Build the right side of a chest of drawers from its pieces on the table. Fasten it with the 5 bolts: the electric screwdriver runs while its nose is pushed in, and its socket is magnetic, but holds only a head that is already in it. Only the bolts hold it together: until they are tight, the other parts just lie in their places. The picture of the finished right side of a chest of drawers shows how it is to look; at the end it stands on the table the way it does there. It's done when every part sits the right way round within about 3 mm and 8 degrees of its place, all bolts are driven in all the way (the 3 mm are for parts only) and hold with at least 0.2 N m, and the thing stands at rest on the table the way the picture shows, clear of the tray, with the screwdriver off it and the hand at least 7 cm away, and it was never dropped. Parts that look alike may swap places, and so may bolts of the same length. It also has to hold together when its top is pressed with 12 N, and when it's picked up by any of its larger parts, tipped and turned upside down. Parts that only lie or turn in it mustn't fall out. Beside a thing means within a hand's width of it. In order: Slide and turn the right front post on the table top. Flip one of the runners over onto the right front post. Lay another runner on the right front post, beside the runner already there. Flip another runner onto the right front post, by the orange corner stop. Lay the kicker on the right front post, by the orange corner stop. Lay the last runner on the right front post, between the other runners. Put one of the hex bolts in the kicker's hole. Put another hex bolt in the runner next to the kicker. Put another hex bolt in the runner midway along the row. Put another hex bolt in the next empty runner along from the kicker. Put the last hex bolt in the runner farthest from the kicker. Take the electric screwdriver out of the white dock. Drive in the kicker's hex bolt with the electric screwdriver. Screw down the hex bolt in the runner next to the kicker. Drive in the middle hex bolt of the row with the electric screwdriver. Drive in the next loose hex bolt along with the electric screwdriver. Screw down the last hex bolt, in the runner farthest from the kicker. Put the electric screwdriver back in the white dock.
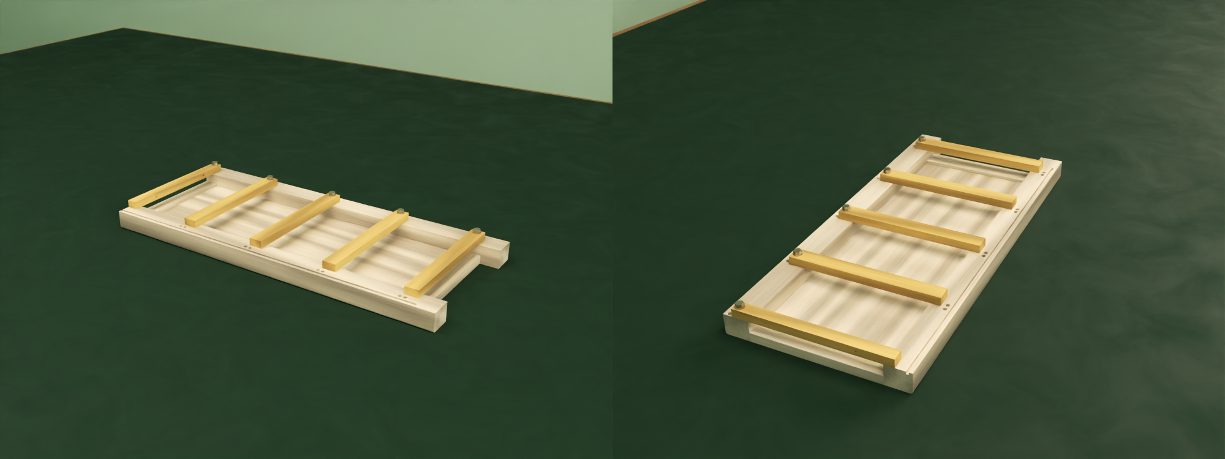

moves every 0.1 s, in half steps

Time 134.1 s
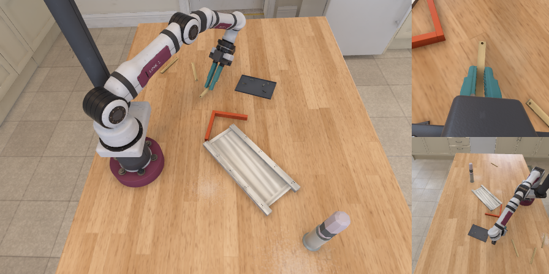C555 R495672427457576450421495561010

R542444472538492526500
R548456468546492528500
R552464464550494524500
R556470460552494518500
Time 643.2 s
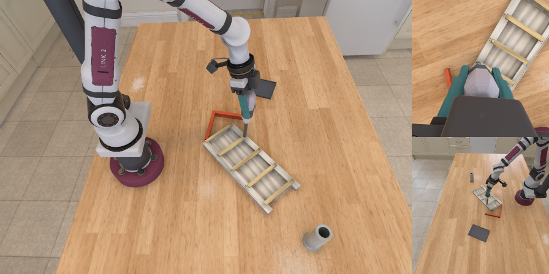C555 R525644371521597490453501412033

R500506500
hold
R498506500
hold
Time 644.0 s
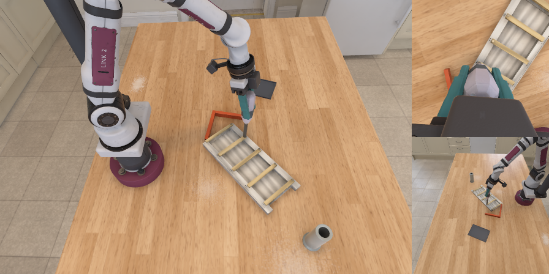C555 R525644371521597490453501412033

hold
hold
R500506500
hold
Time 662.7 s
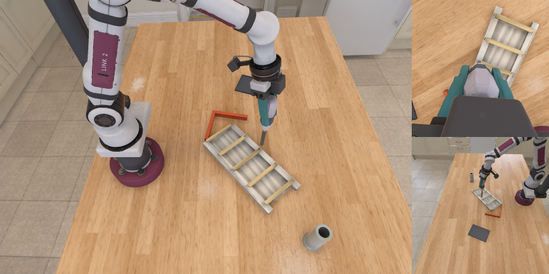C555 R536635356519597488439502421033

R492510506
R488516508500500502500
R488518508
R490518506
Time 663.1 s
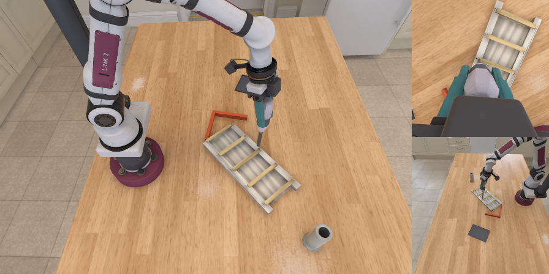C555 R534639358518598488439501421033

R490516506502500502500
R492512506
R496508502
R500504500
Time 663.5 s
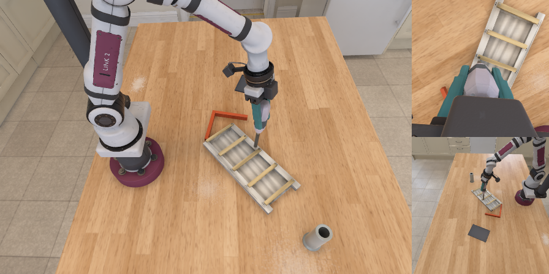C555 R533641358517598488439501421033

R500504498
R500504500
R500504500
R500502500
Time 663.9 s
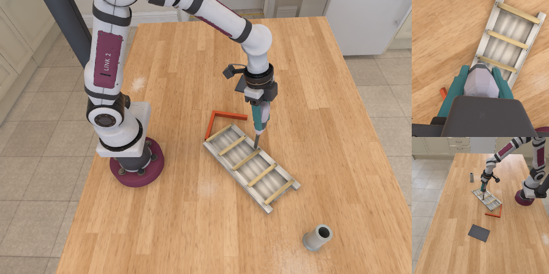C555 R533643358517598488439501421033

hold
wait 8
R502498500
R504498498
R504498498
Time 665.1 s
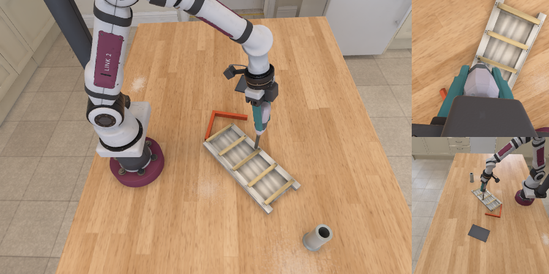C555 R533643358517598488439501421033

R504498498
hold
R502498498
R502498498
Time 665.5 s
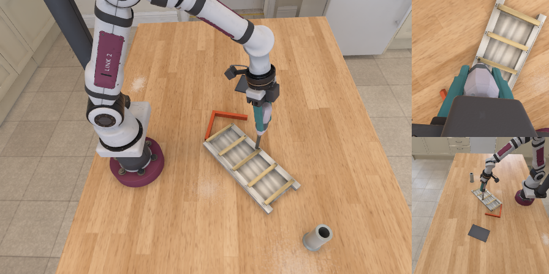C555 R534643358517598489439501421033

R502498498
R502498498
hold
hold
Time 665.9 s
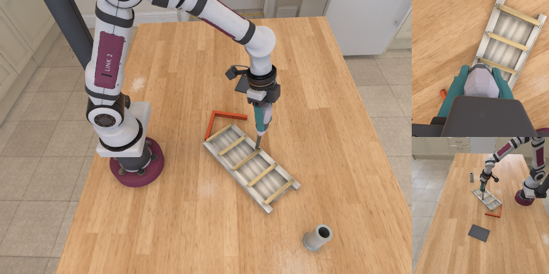C555 R534643357516598489439501421033

hold
hold
hold
hold
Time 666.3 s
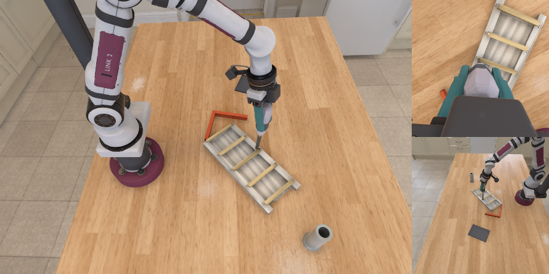C555 R534643357517598489439501421033

R500498500
R496498502
R496494502
R498488502
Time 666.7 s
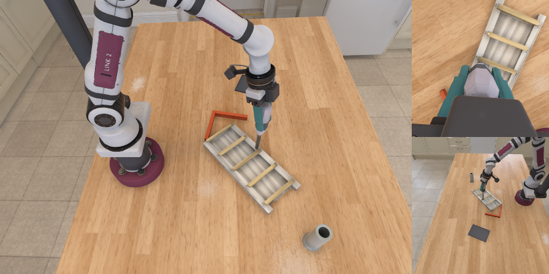C555 R534642358517598488439501421033

R502484500
R504480498
R508478496
R508476496
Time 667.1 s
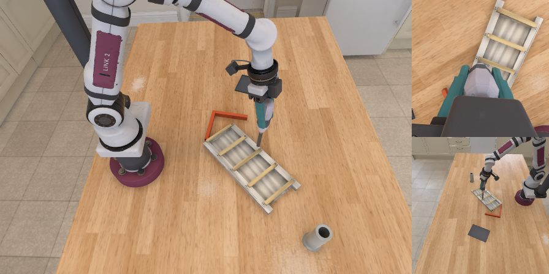C555 R535638357517598489439501421033

R506478496
R506480496
R504486496
R502492498
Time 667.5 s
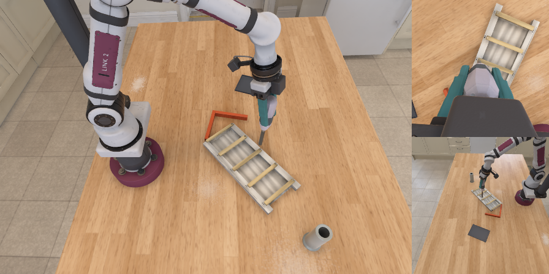C555 R536635356517598489439501421033

hold
hold
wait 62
R500502500
R502514500
